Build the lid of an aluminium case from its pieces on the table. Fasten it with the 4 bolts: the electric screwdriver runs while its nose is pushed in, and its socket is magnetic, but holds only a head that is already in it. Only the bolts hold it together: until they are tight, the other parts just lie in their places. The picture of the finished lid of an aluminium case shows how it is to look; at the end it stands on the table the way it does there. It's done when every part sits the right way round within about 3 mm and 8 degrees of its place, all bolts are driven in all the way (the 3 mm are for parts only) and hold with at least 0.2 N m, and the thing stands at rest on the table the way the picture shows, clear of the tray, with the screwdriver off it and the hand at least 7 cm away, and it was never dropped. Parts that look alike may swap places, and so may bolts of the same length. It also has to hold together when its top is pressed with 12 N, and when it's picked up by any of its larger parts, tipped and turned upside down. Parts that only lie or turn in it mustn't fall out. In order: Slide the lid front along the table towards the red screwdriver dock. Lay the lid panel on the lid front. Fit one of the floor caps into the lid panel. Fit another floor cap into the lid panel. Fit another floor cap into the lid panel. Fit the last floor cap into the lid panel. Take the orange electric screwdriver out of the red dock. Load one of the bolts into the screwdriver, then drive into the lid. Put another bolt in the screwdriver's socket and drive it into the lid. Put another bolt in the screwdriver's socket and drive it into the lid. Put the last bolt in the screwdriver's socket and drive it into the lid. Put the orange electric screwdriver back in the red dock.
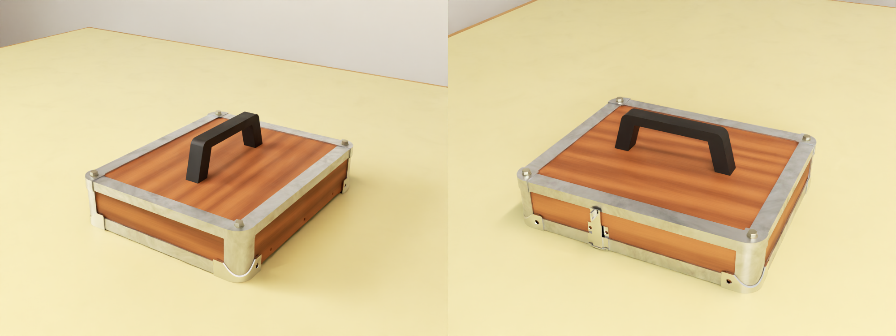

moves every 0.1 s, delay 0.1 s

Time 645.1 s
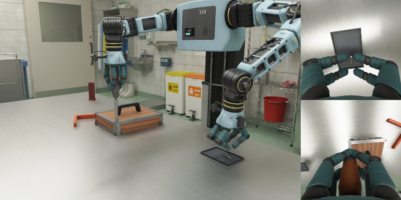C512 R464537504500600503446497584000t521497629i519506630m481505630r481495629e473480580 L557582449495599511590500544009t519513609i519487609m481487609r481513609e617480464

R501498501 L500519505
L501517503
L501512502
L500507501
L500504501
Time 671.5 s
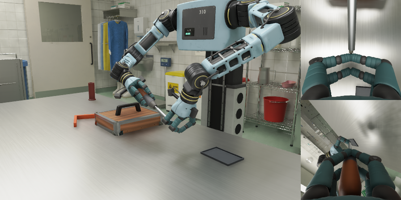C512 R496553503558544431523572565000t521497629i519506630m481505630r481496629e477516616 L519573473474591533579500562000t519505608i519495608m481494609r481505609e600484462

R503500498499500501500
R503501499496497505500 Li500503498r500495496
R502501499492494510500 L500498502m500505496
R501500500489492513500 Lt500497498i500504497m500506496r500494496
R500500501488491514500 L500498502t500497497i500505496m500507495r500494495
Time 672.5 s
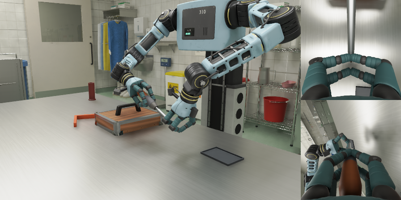C512 R496553502557545431487588547000t521497629i519506630m481505630r481496629e478517616 L519573473474591533579500562000t519505608i519495608m481494609r481505609e600484462

R500499501487491515500 Lt500494495m500510492r500490492
R499499501488491515500 Li500508493
R500498501488491515500
R500499500488491514500
R500499500488492514500
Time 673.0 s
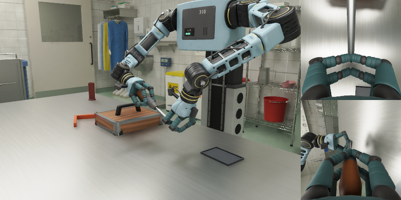C512 R496553502556545431464589529000t521497629i519506630m481505630r481496629e478517616 L519573473474591533579500562000t519505608i519495608m481494609r481505609e600484462

R500499501488492515500
R500499501488491515500
R500498502487491515500
R500498502487491515500
R500499502488492515500
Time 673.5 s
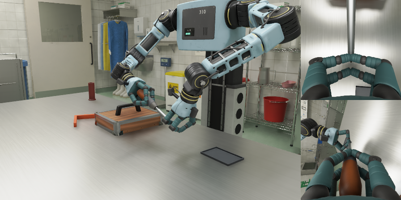C512 R496553502555545430443582507000t521497629i519506630m481505630r481496629e479518615 L519573473474591533579500562000t519505608i519495608m481494609r481505609e600484462

R500499501489492514500
R500499501492494509500
hold
R500499501498499502500
hold
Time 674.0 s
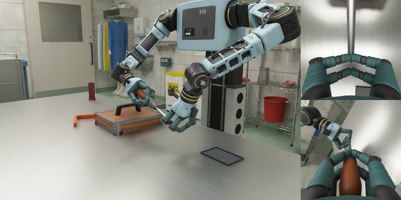C512 R496553501555545429431572492000t521497629i519506630m481505630r481496629e480519616 L519573473474591533579500562000t519505608i519495608m481494609r481505609e600484462

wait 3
L500500501t500495496i500507494m500508493r500492493
Lt500498498i500503498m500504497r500496497
Lt500501500i500499500m500499500r500501500
Lt500503500i500497500m500497500r500503500
Lt500505500i500495500m500495500r500505500
Lt500508501i500491501m500494500r500507500
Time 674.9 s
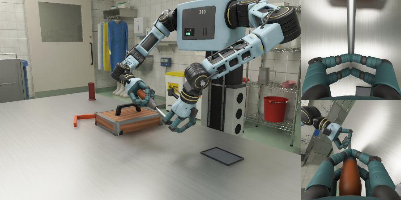C512 R496553501555545429431572492000t521497629i519506630m481505630r481496629e479519616 L519573473474591533579500562000t519507608i519493608m481492609r481507609e600484462

Li500493501m500495500r500506500
hold
hold
L501496501
L503493499
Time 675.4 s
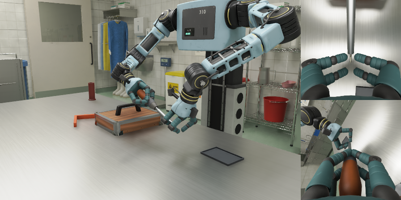C512 R496553501555545429431572492000t521497629i519506630m481505630r481496629e480519616 L519573473474591533579500562012t519514609i519486609m481486609r481514609e600484462

L504491498
L504490498
L504489498
L504489498
L503492498
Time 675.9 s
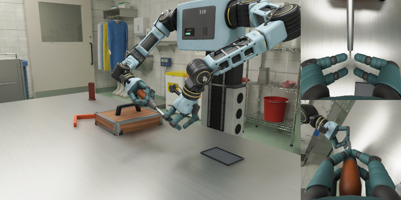C512 R496553501555545429431572492000t521497629i519506630m481505630r481496629e480519616 L521569471474591533579500562012t519514609i519486609m481486609r481514609e602483462

hold
hold
hold
hold
hold
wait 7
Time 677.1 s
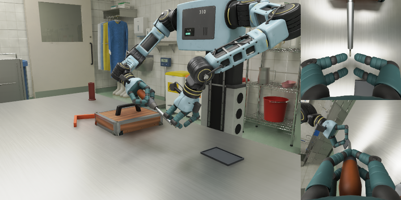C512 R496553501555545429431572492000t521497629i519506630m481505630r481496629e480519616 L521568471474591533579500562012t519514609i519486609m481486609r481514609e603482462

hold
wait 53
R501497503501498500500
R503493509502493502500
R506487516505487505500
R509480523508481509500
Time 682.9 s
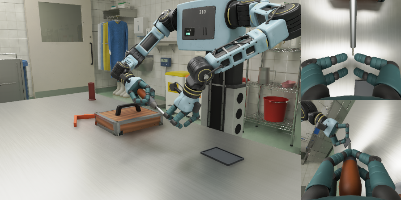C512 R497551504558548434430571489000t521497629i519506630m481505630r481496629e478517616 L521568471474591533579500562012t519514609i519486609m481486609r481514609e603482462

R512475528511477512500
R513472531513476515500
R513471532515477518500
R512471532517480522500
R512472532517483525500
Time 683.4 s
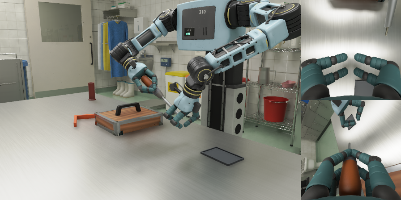C512 R502541516561571465421557478000t520497629i519506630m481505630r481496629e469506613 L521568471474591533579500562012t519514609i519486609m481486609r481514609e603482462

R512472531517486528500
R512473531516489529500
R513473530514492531500
R513474530513495532500
R513476529511498533500
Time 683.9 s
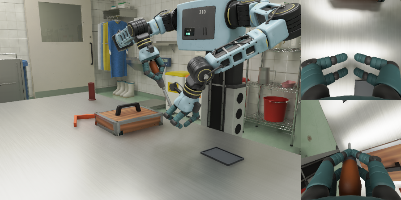C512 R507531529528596491407525474000t520497629i519506630m481505630r481496629e464492605 L521568471474591533579500562012t519514609i519486609m481486609r481514609e603482462

R511483525508499530500e500469472
R508496518505500522500e500476479
R505506511503500513500
R502507506502500506500
R501503504
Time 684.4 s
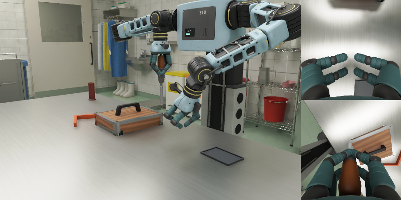C512 R509529536498600499403498475000t520497629i519506630m481505630r481496629e464484597 L521568471474591533579500562012t519514609i519486609m481486609r481514609e603483462

hold
hold
hold
R500499501
hold
hold
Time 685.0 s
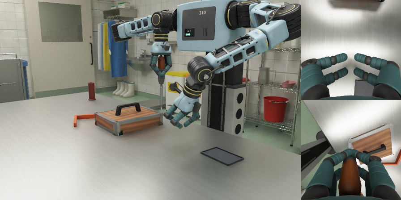C512 R509529536497600500403498475000t520497629i519506630m481505630r481496629e464484597 L521568471474591533579500562012t519514609i519486609m481486609r481514609e603483462

hold
hold
hold
hold
hold
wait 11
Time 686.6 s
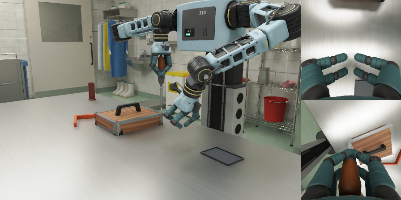C512 R509529536497600500403498475000t520497629i519506630m481505630r481496629e464484597 L521568471474591533579500562012t519514609i519486609m481486609r481514609e603483462

hold
hold
hold
hold
hold
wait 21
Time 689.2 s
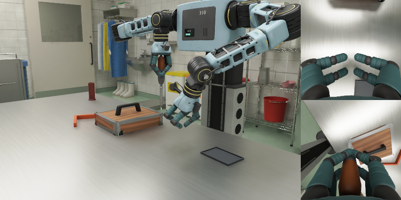C512 R509529536497600500403498475000t520497629i519506630m481505630r481496629e464484597 L521568471474591533579500562012t519514609i519486609m481486609r481514609e603483462

hold
hold
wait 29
R500502501
R499505501
R498506501
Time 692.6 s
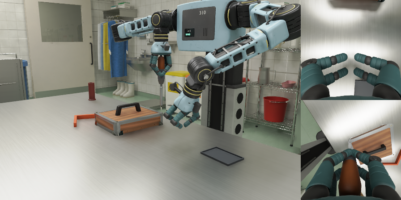C512 R509529536497600500403498475000t520497629i519506630m481505630r481496629e464484597 L521568471474591533579500562012t519514609i519486609m481486609r481514609e603483462

R498505502
R499503503
R500503503
R500502502
R500502502
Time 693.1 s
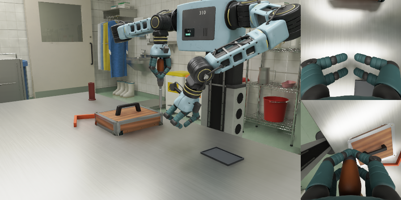C512 R509532536497600500403498475000t520497629i519506630m481505630r481496629e464485597 L521568471474591533579500562012t519514609i519486609m481486609r481514609e603483462

R500501502
R501502502
R501502501
R501503501
R501504501
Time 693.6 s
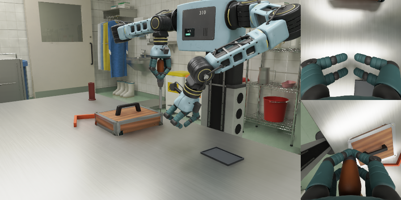C512 R509533536497600500403497475000t520497629i519506630m481505630r481496629e464485598 L521568471474591533579500562012t519514609i519486609m481486609r481514609e603483462

hold
hold
hold
hold
hold
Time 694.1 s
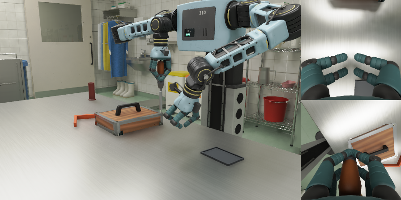C512 R509534536497600500403498475000t520497629i519506630m481505630r481496629e464486598 L521568471474591533579500562012t519514609i519486609m481486609r481514609e603483462

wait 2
R500500501
R500502501
R500504502
R500504502
R500505502
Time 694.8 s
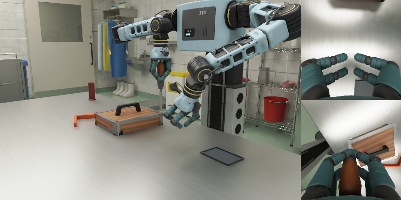C512 R509535536497600500403497475000t520497629i519506630m481505630r481496629e464486598 L521568471474591533579500562012t519514609i519486609m481486609r481514609e603483462

R500505501
R501505501
R501506502
hold
R500503501
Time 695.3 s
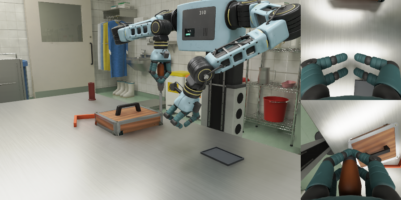C512 R509537537497600500403497475000t520497629i519506630m481505630r481496629e464487598 L521568471474591533579500562012t519514609i519486609m481486609r481514609e603483462

R500502501
hold
R500503502
hold
hold
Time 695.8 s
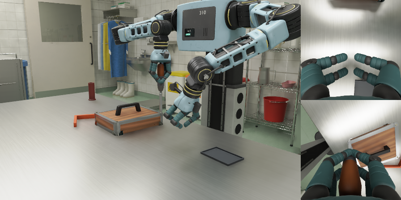C512 R509537536497600500403497475000t520497629i519506630m481505630r481496629e464487598 L521568471474591533579500562012t519514609i519486609m481486609r481514609e603483462

R500503501
hold
R500503501
hold
R500504502
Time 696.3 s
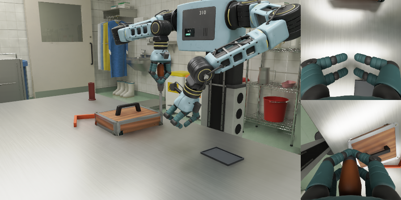C512 R509537536497600500403497475000t520497629i519506630m481505630r481496629e464487598 L521568471474591533579500562012t519514609i519486609m481486609r481514609e603483462

hold
hold
hold
hold
hold
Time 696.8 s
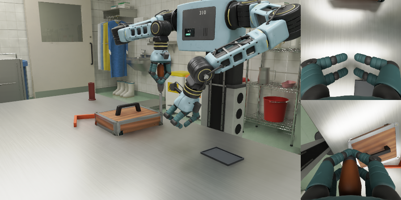C512 R509538537497600500403497475000t520497629i519506630m481505630r481496629e464487598 L521568471474591533579500562012t519514609i519486609m481486609r481514609e603483462

R500503501
hold
hold
R500504501
hold
